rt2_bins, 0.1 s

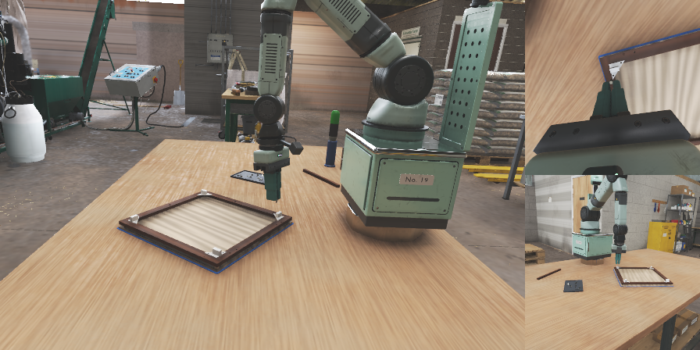R 300 -10 72, -10 7 -99, 63 77 -1, 6. Camera 373 879 396, -4 -96 -29, -100 3 5

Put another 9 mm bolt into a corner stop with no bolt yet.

0 128 129 126 128 127 127 254
